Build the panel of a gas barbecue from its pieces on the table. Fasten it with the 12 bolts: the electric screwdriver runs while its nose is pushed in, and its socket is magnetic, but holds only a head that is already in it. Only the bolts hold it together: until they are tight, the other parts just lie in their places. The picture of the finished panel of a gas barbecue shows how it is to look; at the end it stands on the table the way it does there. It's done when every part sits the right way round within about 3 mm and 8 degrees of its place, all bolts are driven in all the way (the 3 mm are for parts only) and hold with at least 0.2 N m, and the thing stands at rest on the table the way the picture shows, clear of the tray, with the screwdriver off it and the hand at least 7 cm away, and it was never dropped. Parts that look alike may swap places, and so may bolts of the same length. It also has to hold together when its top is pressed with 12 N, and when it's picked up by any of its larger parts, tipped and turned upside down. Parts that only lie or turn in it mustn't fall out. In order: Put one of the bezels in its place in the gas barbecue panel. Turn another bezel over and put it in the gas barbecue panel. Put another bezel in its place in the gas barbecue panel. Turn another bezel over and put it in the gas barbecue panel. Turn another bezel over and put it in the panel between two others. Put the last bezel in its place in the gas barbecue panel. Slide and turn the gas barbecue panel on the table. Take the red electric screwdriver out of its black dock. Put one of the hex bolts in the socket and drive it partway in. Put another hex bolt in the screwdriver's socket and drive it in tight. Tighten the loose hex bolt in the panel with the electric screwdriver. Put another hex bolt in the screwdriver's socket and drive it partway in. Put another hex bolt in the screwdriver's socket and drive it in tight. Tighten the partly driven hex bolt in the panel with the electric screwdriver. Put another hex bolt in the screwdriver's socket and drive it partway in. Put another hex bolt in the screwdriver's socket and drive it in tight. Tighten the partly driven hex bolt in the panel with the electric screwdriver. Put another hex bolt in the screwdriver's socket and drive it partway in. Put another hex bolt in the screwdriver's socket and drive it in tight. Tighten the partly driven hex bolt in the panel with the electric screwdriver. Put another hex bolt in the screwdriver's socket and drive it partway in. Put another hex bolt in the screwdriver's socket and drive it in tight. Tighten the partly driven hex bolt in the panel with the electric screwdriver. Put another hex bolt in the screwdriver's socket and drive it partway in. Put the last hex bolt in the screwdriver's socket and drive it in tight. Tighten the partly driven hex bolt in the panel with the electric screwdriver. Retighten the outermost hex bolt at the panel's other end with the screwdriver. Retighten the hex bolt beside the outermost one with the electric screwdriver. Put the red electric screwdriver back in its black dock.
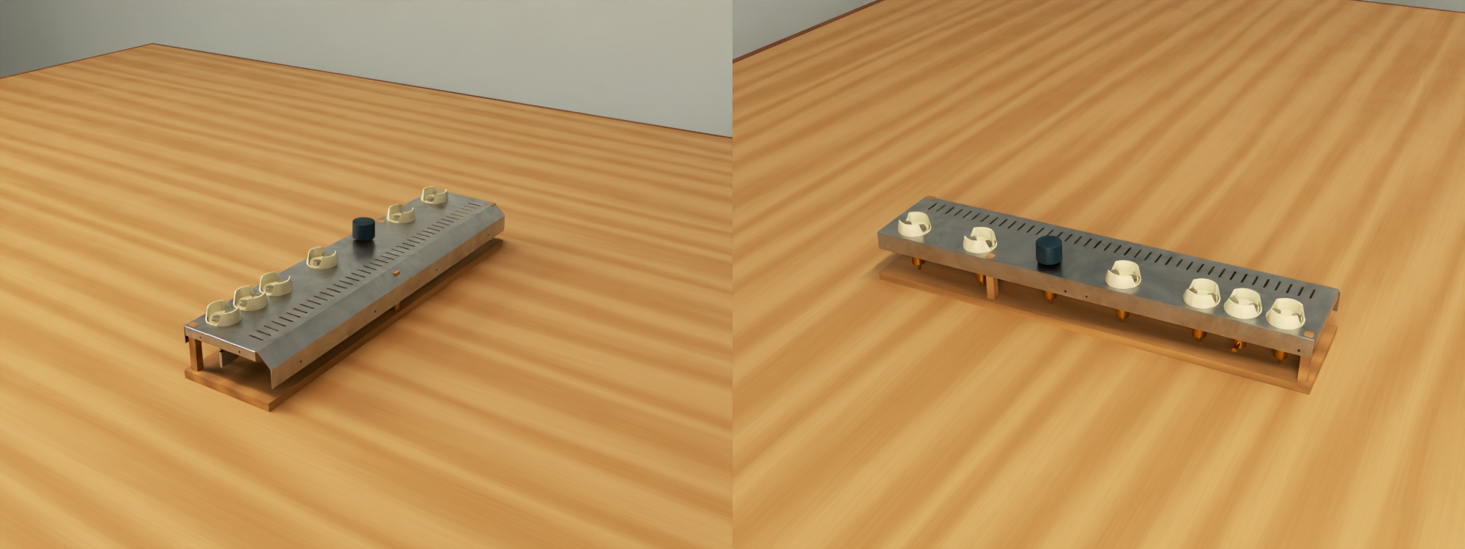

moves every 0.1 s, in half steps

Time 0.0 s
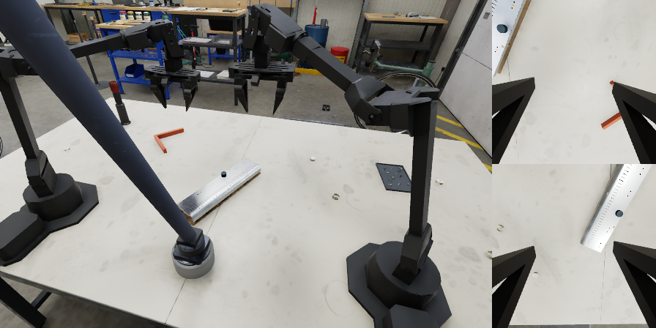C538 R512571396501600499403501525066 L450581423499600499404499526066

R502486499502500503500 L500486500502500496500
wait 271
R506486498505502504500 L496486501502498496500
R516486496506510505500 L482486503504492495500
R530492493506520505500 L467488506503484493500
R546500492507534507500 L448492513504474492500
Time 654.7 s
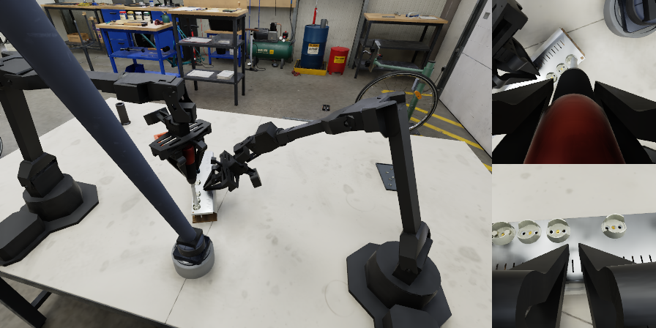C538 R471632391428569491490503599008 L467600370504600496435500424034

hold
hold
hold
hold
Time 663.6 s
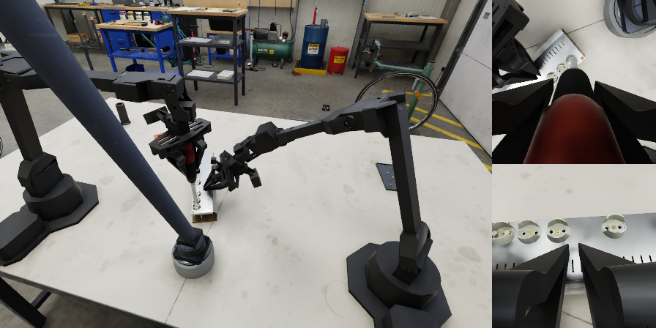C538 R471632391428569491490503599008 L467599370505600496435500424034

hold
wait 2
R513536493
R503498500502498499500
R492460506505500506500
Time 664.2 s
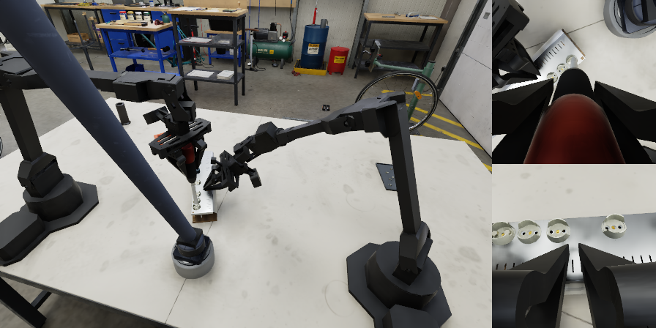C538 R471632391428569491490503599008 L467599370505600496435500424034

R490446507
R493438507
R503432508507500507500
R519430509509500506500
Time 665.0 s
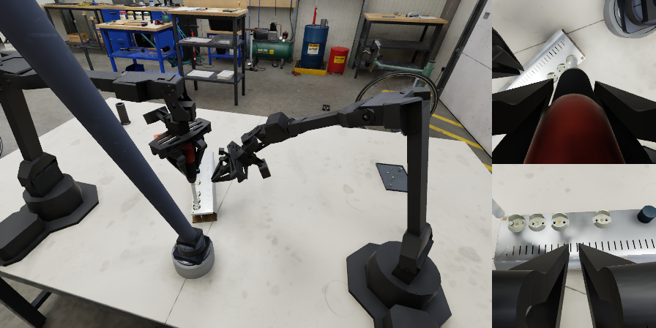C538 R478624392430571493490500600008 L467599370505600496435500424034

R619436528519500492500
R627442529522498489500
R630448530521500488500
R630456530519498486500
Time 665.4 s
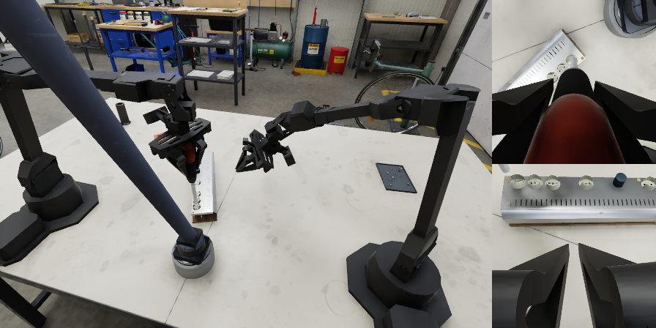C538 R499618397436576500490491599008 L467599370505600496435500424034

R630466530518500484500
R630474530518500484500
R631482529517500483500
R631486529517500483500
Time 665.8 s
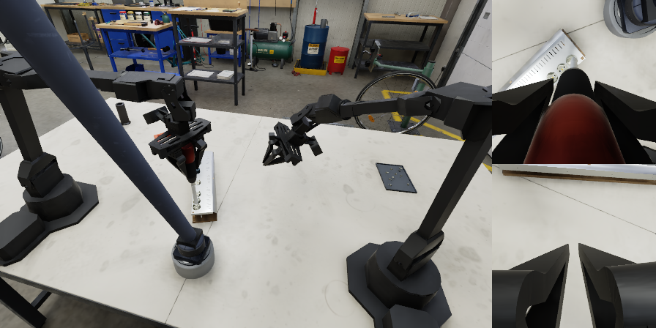C538 R519616402443582506488485598008 L467599370505600496435500424034

R630488527514500482500
R630490527513500481500
R632490526512500479500
R633490527512500479500
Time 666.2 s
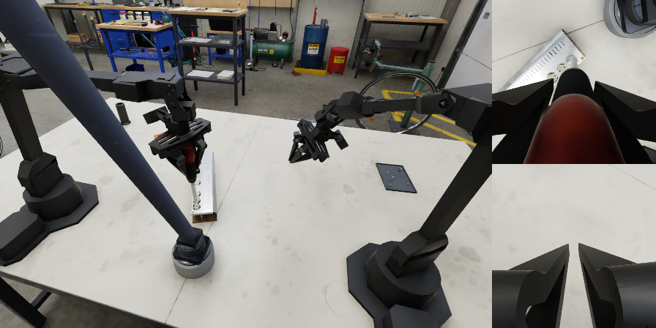C538 R538617405452587510487481597008 L467599370505600496435500424034

R635488531512500479500
R637486537510500480500
R637490537508502480500
R637494540505502479500
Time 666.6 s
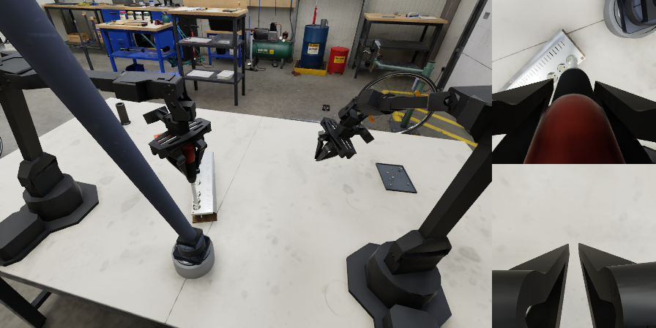C538 R562618410463592513484480597008 L467599370505600496435500424034

R637500540501502477500
R637502540498502477500
R636502538498502477500
R634506536499502478500
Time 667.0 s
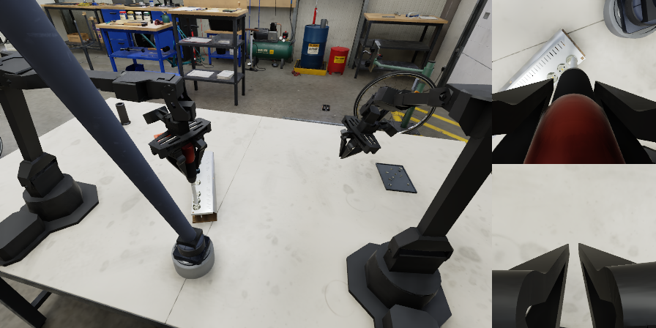C538 R583619415475596512483483597008 L467599370505600496435500424034

R634512532499502478500
R633518530498502480500
R633524530496502478500
R631532531495502479500
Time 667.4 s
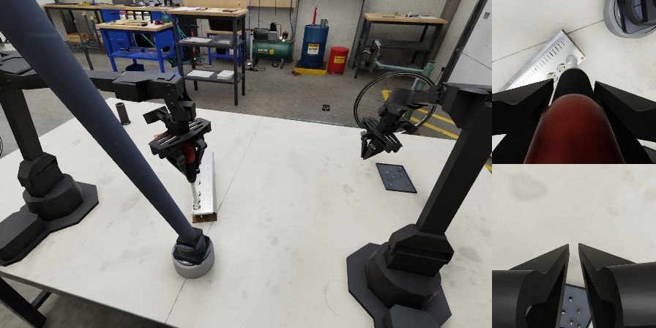C538 R604623418486599509482488598008 L467599370505600496435500424034

R629536533495504479500
R624540532493504480500
R611540531494504482500
R596538527497502485500
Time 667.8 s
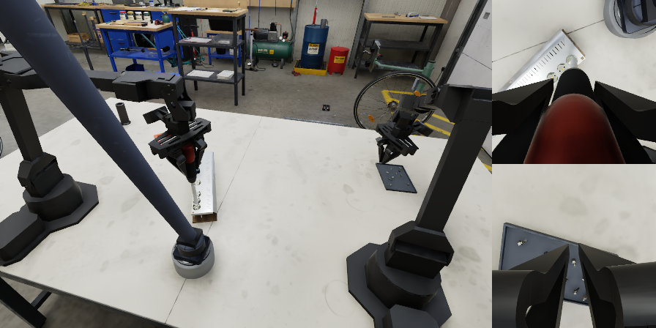C538 R623631422496600503483496599008 L467599370505600496435500424034

R574534523499500488500
R556528519501500492500
R536520516503500493500
R522512514
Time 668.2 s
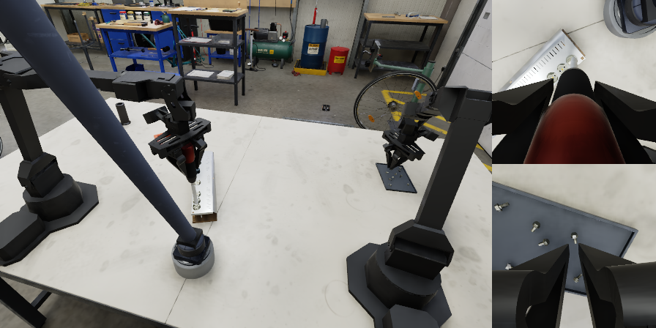C538 R632638423500600501484499599008 L467599370505600496435500424034

R514504512
R508496511
R507492510
hold
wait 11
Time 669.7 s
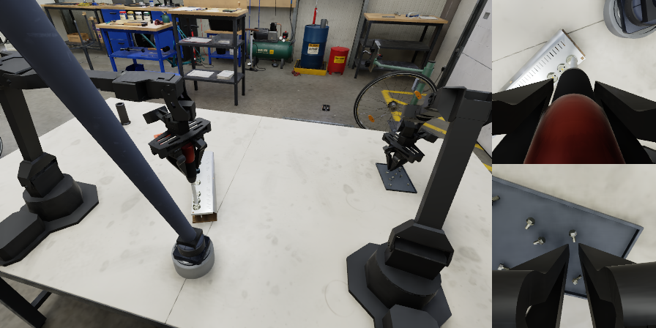C538 R633640424501600501484499599008 L467599370505600496435500424034

hold
R503494508503498498500
R498504504502496499500
R495510504501492502500
R494514502501492502500
R494512502
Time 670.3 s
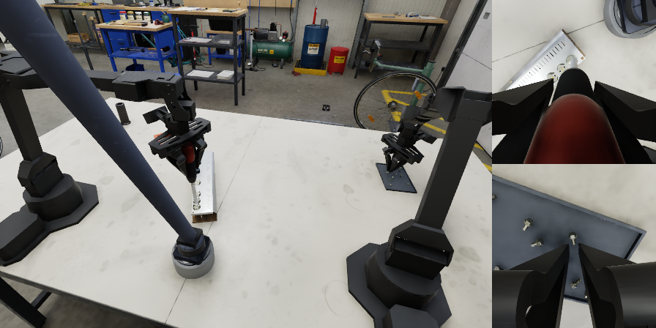C538 R632642424500600501481499598008 L467599370505600496435500424034

R495508504502496499500
hold
hold
hold
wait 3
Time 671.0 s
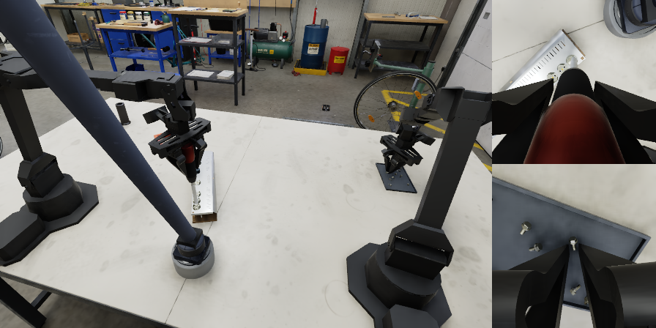C538 R632643424500600501480499598008 L467599370505600496435500424034

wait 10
R499494506
R500484507503500498500
R503480508506500498492
hold
hold
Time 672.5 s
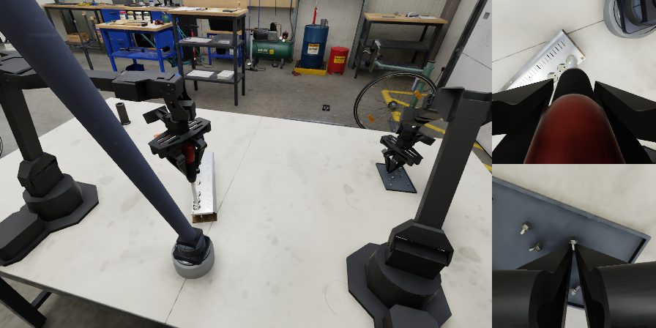C538 R632643424500600501480499598002 L467598370505600496435500424034

hold
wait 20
R503474510 L502462503499502491500
R504464512508500497500 L503450510500504490500
R504454512509500496500 L506444525500512490500
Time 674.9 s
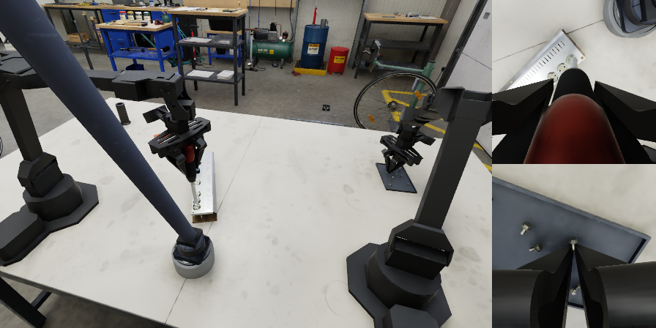C538 R632643424500600501480499598002 L467598370505600496435500424034

R505446514 L510446545503522490500
R495442511509500499500 L512444568504534492500
R482444506508498501500 L514438591507544490500
R462444505509498506500 L517436609509554491500
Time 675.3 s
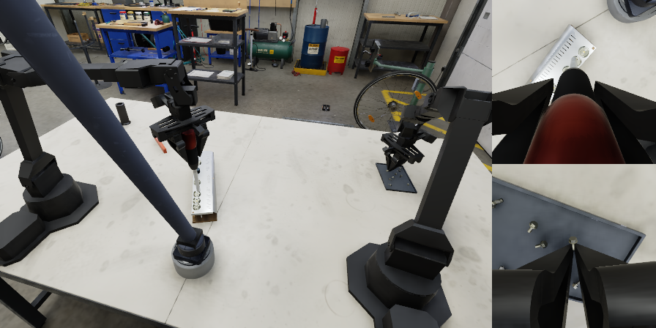C538 R631640423499600501480499598002 L468592378507600496422503438034

R441442503511496512500 L519438622510558490500
R417448498510496517500 L518442618510556490500
R397450493512496523500 L516446604510550490500
R381454489511496529500 L512454582509540491500
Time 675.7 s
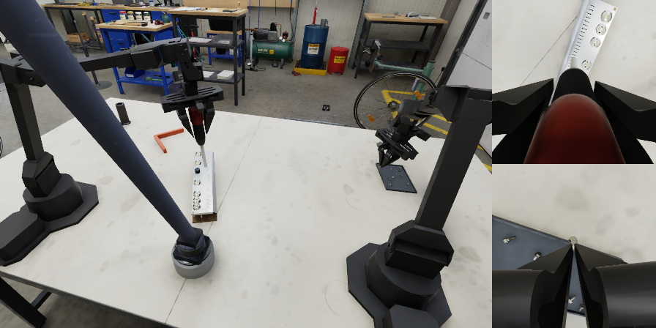C538 R621635422491599504479494598002 L471585396509600499406508467034

R370454487511496532500 L509460560507530493500
R366456485511496532500 L505468538504520495500
R363458485509496533500
R362458486509496533500
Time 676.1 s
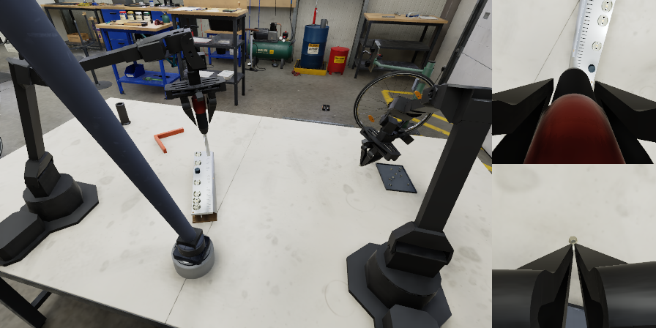C538 R600632420473596506479488597002 L472583404509600499402509481034

R361460489507496534500
R361458489506498535500
R360460487504498536500
R360460487503498535500
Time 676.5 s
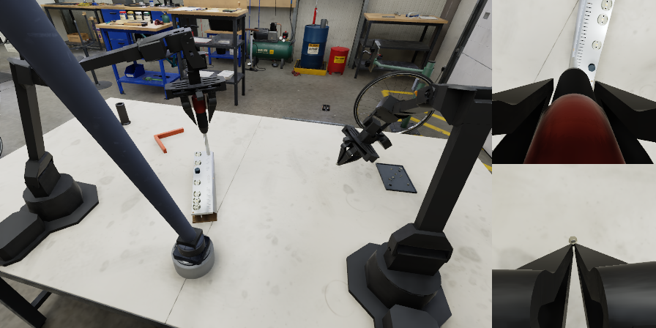C538 R579629418456589506480484597002 L472583404509600499402509481034

R359458488503498535500
R359458488500500534500
R360458490498500536500
R362462486496500535500
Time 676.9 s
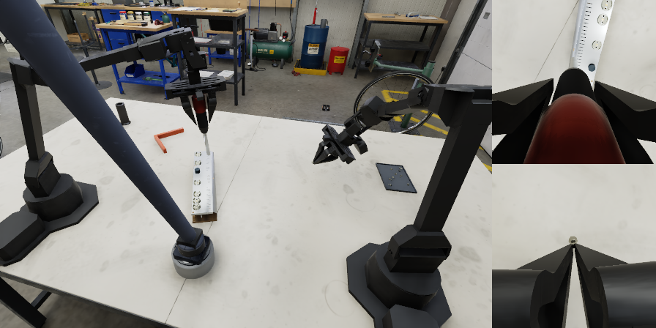C538 R557625416440580504483482597002 L472583404509600499402509481034

R361472482493500535500
R360478480489502533500
R359476486489502533500
R359470488489502533500
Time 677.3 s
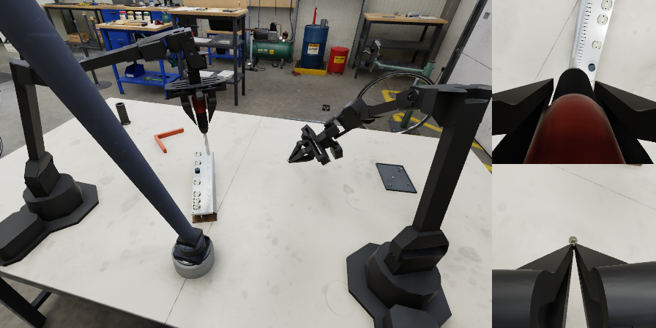C538 R538622413428569501485484598002 L472583404509600499402509481034

R363466490489500533500
R362462493489500533500
R362464493488502531500
R362464493486502532500
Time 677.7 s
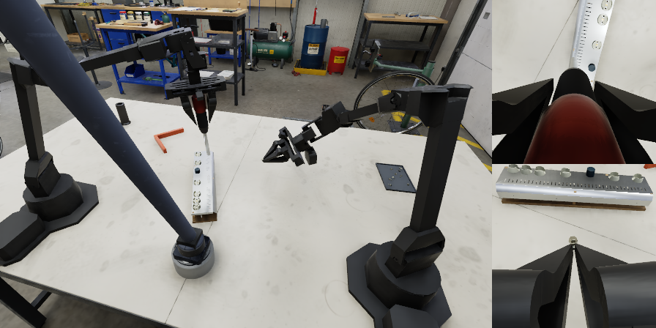C538 R514618410417555495487490599002 L472583404509600499402509481034

R363464490485502531500
R367464490485502528500
R373464491487502527500
R384470492489502523500
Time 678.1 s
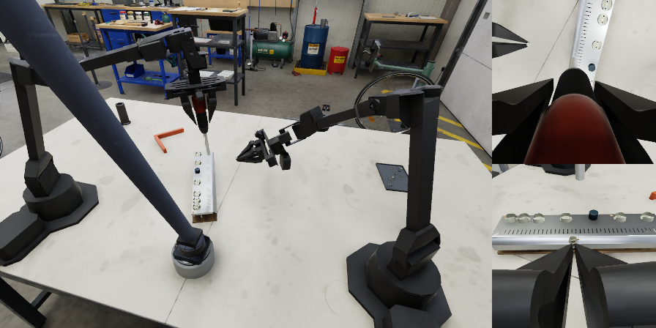C538 R494615408410542491489498599002 L472583404509600499402509481034

R398478495491502519500
R414484497495502514500
R432490502497502510500
R448492503
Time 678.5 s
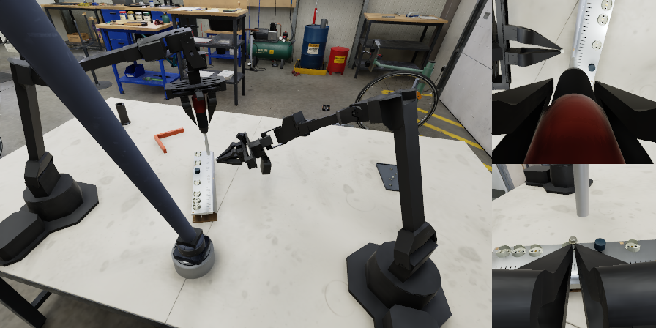C538 R480615406407535489489502599002 L472583404509600499402509481034

R465492506
R476490508
hold
hold
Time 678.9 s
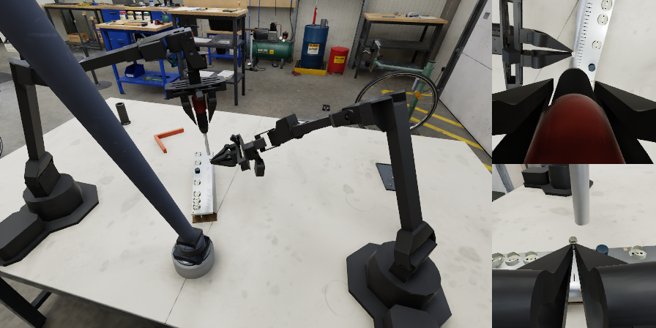C538 R476616406407534489489502599002 L472583404509600499402509481034

R492482506
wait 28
R493478507 L500478500503500493500
R494472512 L496474498
R493466515504500505500 L496472498
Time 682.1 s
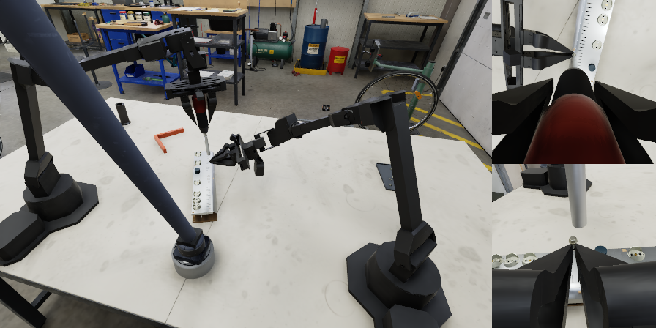C538 R475616407407534489490503599002 L472582404509600499402509481034

R493462515
R495454514506500505500
R497446510507500507500
R496444508
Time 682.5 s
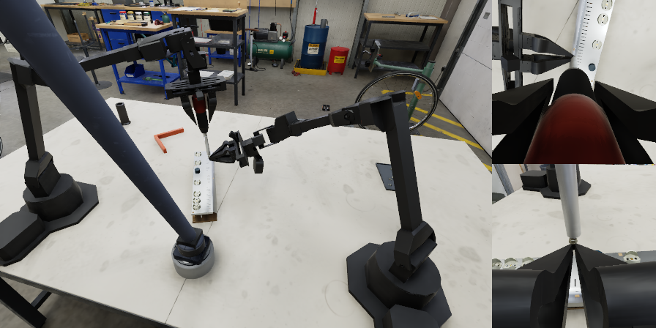C538 R475614408407534489489503599002 L472582404509600500402509481034

R497440507
L496472498503504493500
R496444505 L495472496503508493500
R496448505 L496472495503512493500
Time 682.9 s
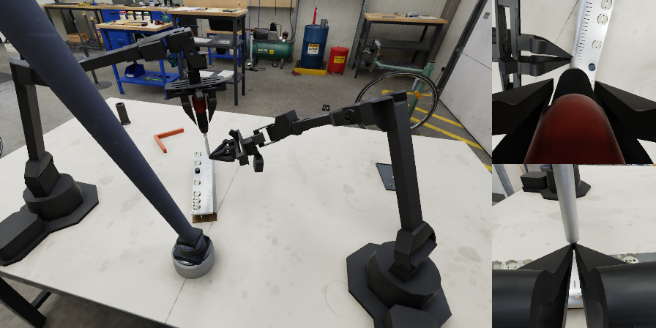C538 R475613408407534489489503599002 L472582404509600500402509483034

L499472496501514492500
R495448504 L499472496501502492500
L500472497499486491500
R494446505 L502472499499472491500
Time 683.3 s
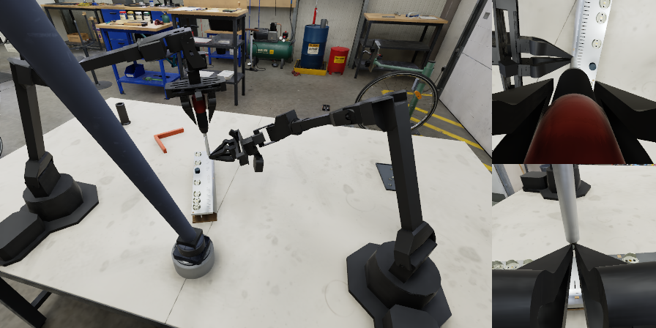C538 R475613408407534489489503599002 L472582404509600500402509484034

L500474500500468493500
L498474501
L497474500501494494500
R495448504509500509500 L496474498503514493500
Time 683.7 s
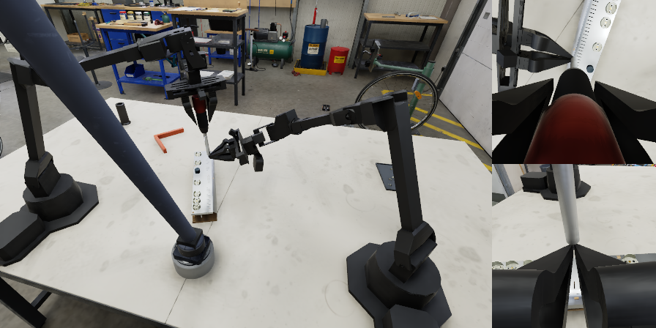C538 R475613408407534489489503599001 L472582404509600500405509471034

L496474495503528493500
R495448504 L499474496504536492500
L501476494503532490500
L503476498503514490500
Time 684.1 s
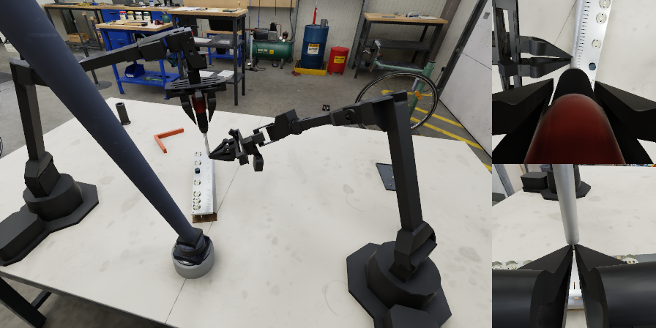C538 R475612408407534489489503599002 L472582404509600500401509488034

R495446504 L503476500501490492500
L500476500500472493500
R493446500 L498476501500464493500
L496476498501484494500
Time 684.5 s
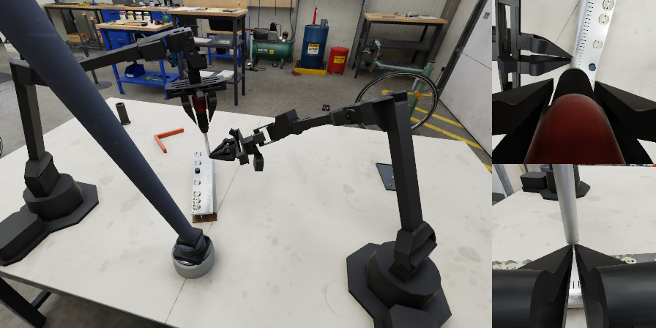C538 R475612408407534489489502599002 L472582404509600500403509477034

L495476496502510496500
R493444500 L496478495504532495500
R491442501 L498478497505540494500
R492440503 L499480498505534494500
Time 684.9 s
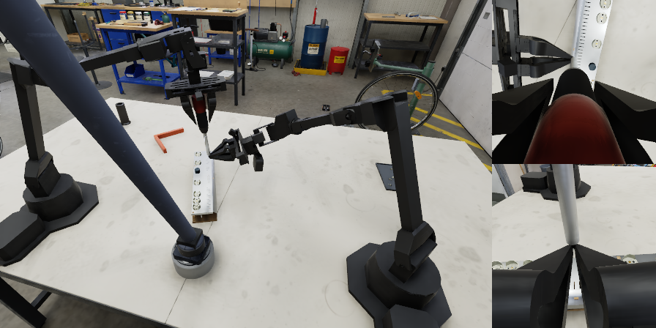C538 R475612408407534489489503599002 L472582404509600500402509485034

R492438503510500510500 L499480498503522493500
L500480500501498494500
L500480500498474494500
L499480498495450494500
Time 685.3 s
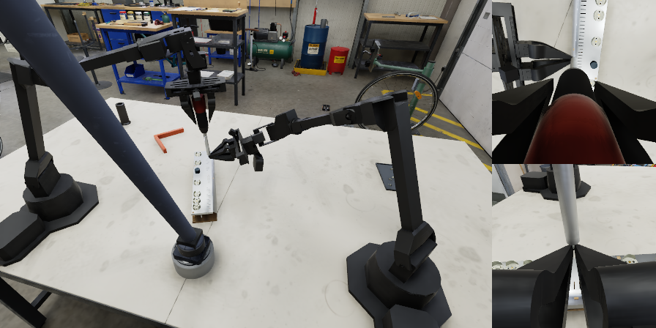C538 R475612408407534489489503599002 L472582404509600500401509491034

L499480498494440495500
hold
L499480498499484496500
L499480498501502494500
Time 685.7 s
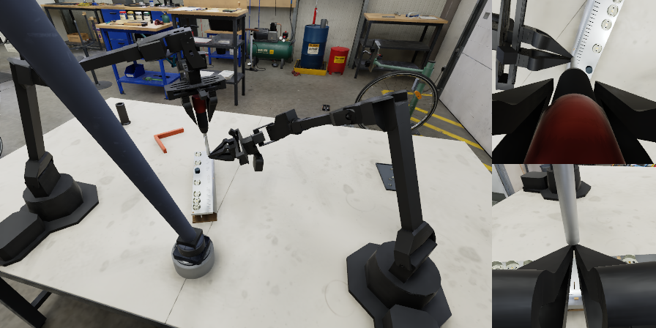C538 R475612408407534489489502599001 L472582404509600500406508466034

hold
R495444504 L499476498
R495450504507500507500 L499474498
R495452504 L499472498501500492500
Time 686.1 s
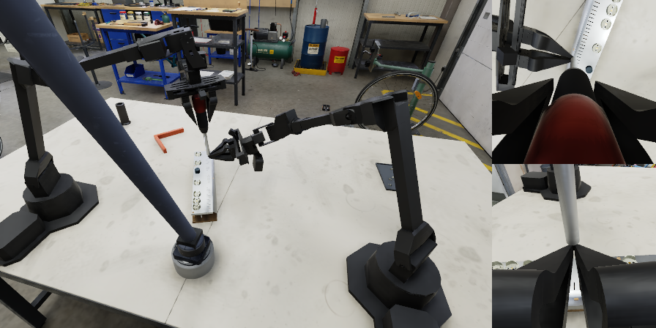C538 R475612408407534489489502599001 L472582404509600499406508468034

hold
R498454504
hold
hold
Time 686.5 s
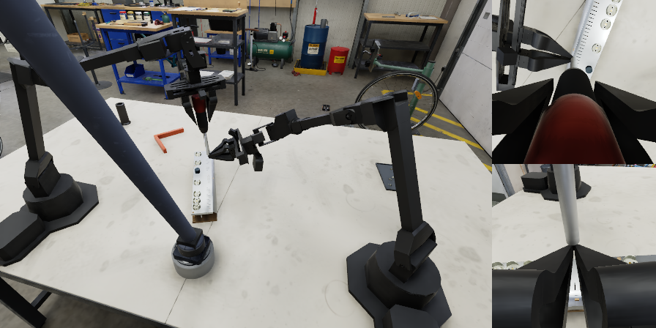C538 R475612408407534489489502599001 L472582404509600499406508468034

hold
hold
hold
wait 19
R496454505507500507514
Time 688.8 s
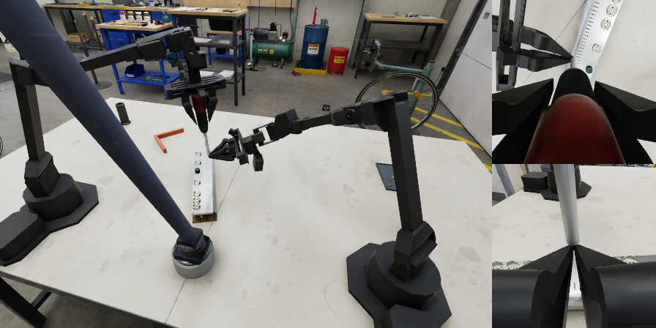C538 R475612408407534489489502599001 L472582404509600499406509468034

R496454505507500507508
hold
hold
hold
hold
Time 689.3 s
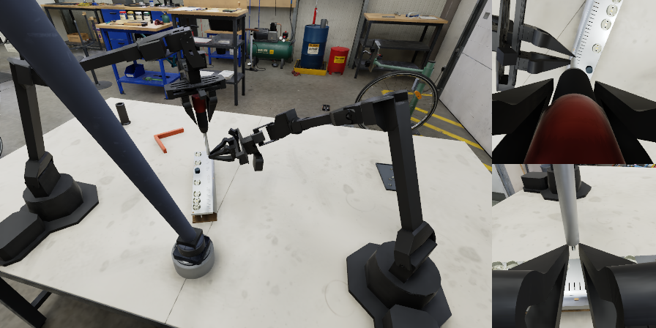C538 R475612408407534489489502599008 L472582404509600499406509468034

hold
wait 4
R497470502505500506500 L500476500503500493500
R497486502502500503500 L502478499501500494500
R498496501500500503500
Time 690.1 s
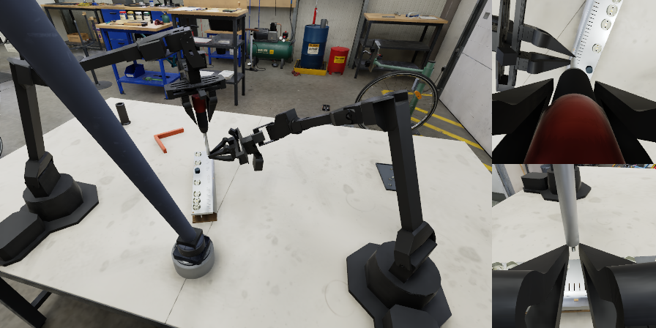C538 R475612408407534489489502599008 L472582404509600499406509468034

R498500501 L502474499
R499506498500500500500 L500470493501502494500
R495508494502500496500 L494462485501504492500
R492502486505500486500 L491468470501508492500
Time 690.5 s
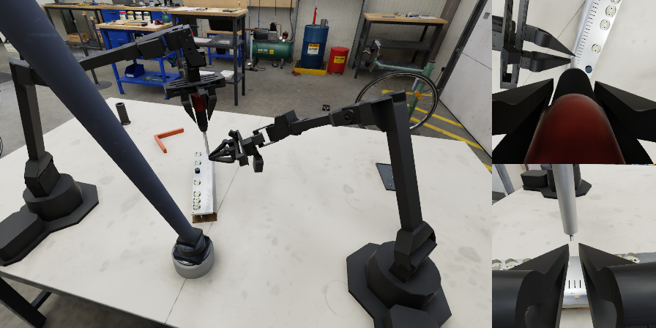C538 R475614408407535489489502599008 L472581404509600499406509468034

R484494477511500477500 L488478457500512493500
R479494468512500469500 L484490437500516493500
R478494462515498462500 L484502420498520494500
R479508464515498459500 L483514404499524496500
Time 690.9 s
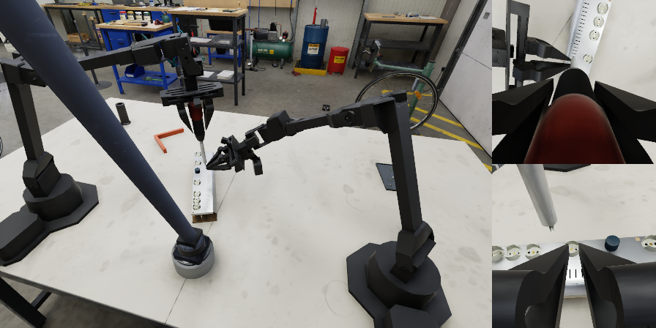C538 R473621402416554489490505599008 L470585395507600498403507476034

R479532468514498461500 L481522395498526497500
R482536478512498469500 L480524401499524496500
R485532489510498480500 L484526416498522494500
R489528498 L488520439498516494500
